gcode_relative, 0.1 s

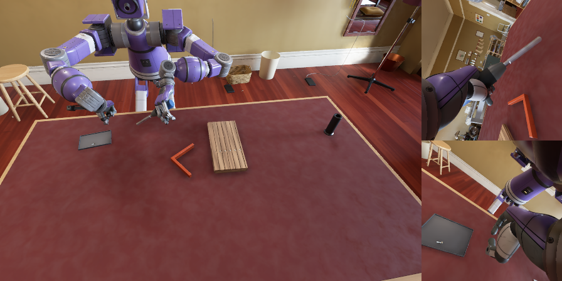R 502 -139 120, 0 0 -100, -100 0 0, 2, tips 17 34 106, 18 60 108, 7 43 74, -10 40 66. L 578 151 173, 53 36 -77, -79 54 -29, 0, tips 19 -68 114, 22 -74 125, 5 -42 121, -13 -61 121. Base. Camera 1296 227 789, -68 9 -73, 12 99 2

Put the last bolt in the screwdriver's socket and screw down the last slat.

T1 G91 G1 X0.0 Y0.0 Z0.0 A0.0 B0.0 C0.0 S2.0
M100 (base) -1.6 -16.6 1.2
